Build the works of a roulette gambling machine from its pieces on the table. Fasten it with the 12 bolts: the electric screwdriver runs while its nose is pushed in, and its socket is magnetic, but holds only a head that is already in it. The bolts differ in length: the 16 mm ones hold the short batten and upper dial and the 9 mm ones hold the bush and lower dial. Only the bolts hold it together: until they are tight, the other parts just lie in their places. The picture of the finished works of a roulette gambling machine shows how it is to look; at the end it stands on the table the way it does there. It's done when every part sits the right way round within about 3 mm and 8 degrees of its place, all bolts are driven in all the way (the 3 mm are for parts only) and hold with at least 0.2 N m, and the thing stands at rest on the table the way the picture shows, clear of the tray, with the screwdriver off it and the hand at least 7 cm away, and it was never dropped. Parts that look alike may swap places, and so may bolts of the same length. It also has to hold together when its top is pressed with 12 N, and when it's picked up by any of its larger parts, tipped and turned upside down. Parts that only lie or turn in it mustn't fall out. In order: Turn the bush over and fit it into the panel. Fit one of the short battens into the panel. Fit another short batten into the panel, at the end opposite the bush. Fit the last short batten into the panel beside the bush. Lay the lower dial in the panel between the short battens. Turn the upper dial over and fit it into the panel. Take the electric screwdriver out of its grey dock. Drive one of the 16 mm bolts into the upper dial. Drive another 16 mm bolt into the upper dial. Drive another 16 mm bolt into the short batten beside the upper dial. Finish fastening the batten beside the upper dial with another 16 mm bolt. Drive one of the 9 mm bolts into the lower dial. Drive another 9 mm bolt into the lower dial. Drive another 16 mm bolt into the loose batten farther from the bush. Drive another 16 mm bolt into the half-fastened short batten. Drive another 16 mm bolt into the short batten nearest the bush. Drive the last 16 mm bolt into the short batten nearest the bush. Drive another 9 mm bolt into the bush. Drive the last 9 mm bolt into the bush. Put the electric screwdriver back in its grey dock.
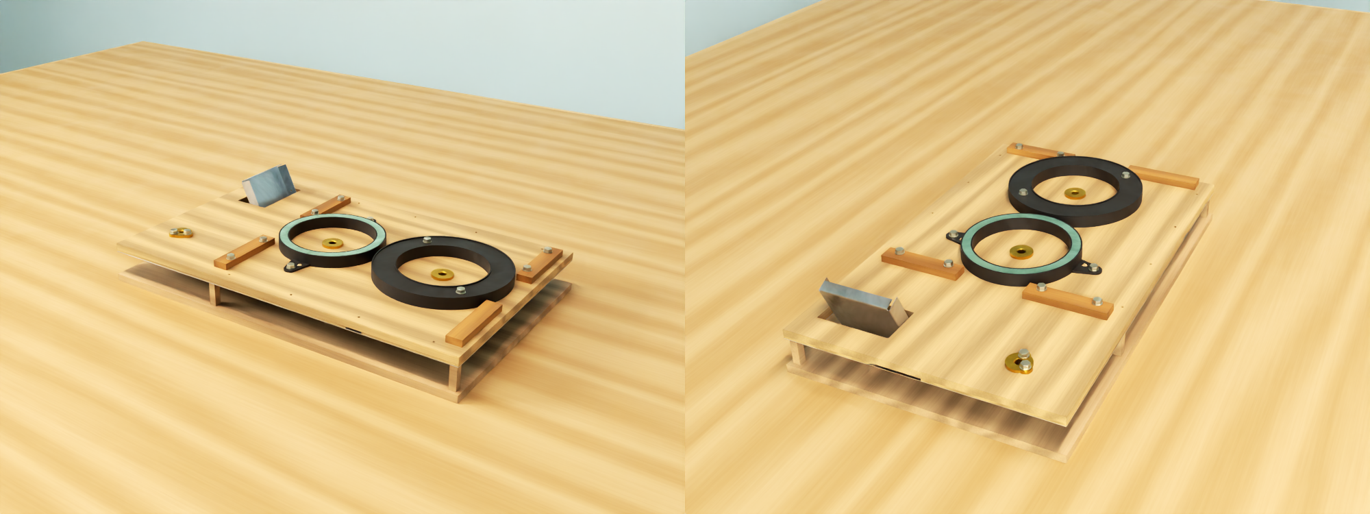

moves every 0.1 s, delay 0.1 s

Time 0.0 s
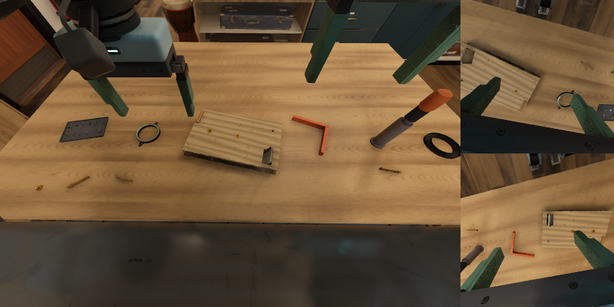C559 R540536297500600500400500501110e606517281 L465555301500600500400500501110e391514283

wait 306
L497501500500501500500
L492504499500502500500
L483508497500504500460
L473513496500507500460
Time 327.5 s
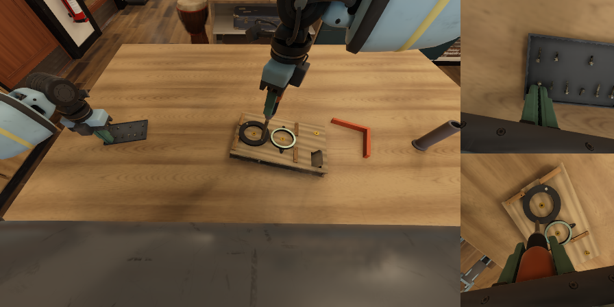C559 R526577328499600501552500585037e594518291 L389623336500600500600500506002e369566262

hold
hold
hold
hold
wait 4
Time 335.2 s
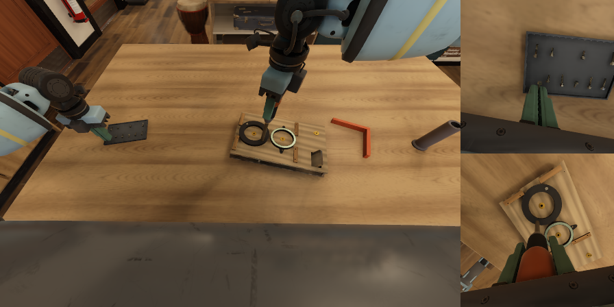C559 R526580328499600501552500585037e594520291 L393618335502600501600498503002e368565262

L539492495503509495500
L546495493504511494500
L548496492505513493500
L549497493505514493500
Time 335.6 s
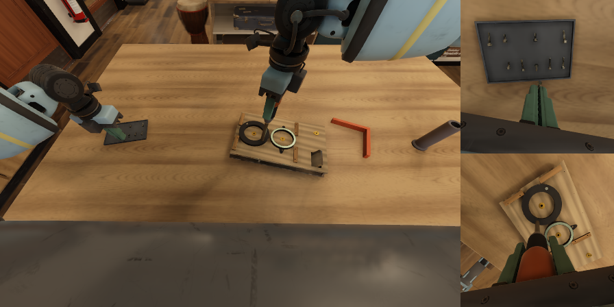C559 R526580328499600501552500585037e594520291 L411615333511599507599490486002e369567262

L551498495506513493500
L552497495506513494500
L552495494506513494500
L552495492507513494500e510507510
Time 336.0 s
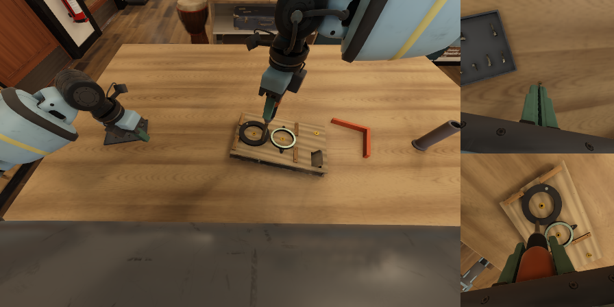C559 R526580328499600501552500585037e594520291 L434613330522597512592484465002e373571265

L553496491508513494500
L553497493508513494500
L553499494508513495500
L553498494508512495500
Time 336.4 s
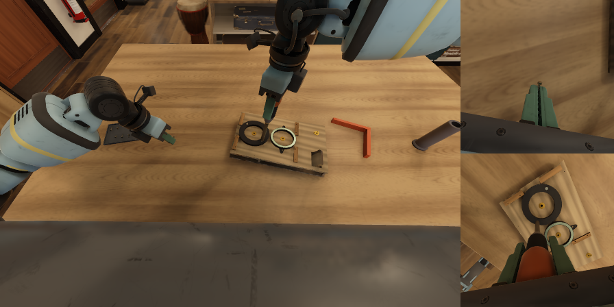C559 R526580328499600501552500585037e594520291 L460611326534592519581482443002e380575271

L552496493509512495500
L551494492509512495500
L551494490510512495500
L550495492510512496500
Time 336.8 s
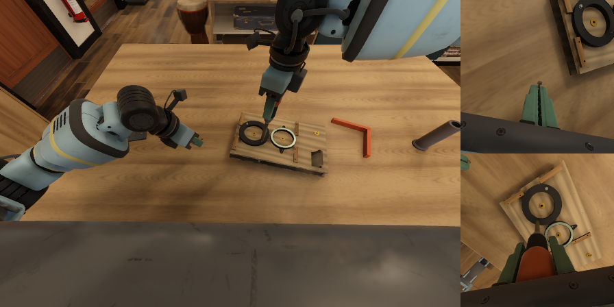C559 R526580328499600501552500585037e594520291 L480609323543587524569486429002e390581277

L550495495510511496500
L549495496510511496500
L549496494510511496500
L542501494509509497500
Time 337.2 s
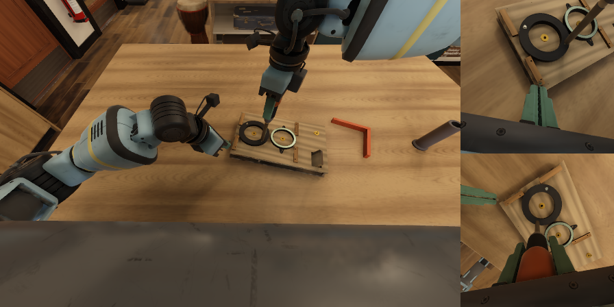C559 R526580328499600501552500585037e594520291 L502607320552580529555494417002e403584283

L533508496508506498500
L521512498505504498500
L511513499502502499500
L503511500
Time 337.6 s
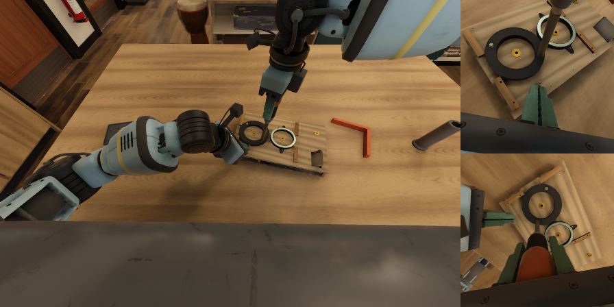C559 R526580328499600501552500585037e594520291 L513612319556577531549500413002e410588283

L501508500
L500506501
hold
L499503500500500500500
